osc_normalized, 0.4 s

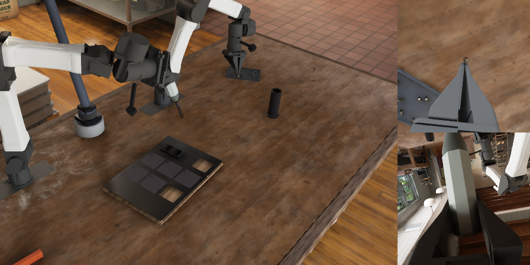R 294 92 286, -5 96 -26, -100 -6 -1, 34. L 200 592 68, 22 -23 -95, -52 -85 9, 2. Camera 1034 -653 883, -51 62 -60, 75 66 4

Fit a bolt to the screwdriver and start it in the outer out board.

[-0.001, 0.038, -0.077, 0.006, 0.011, 0.010, 0.36, 0.255, -0.469, 0.079, -0.164, -0.191, -0.347, 1.00]
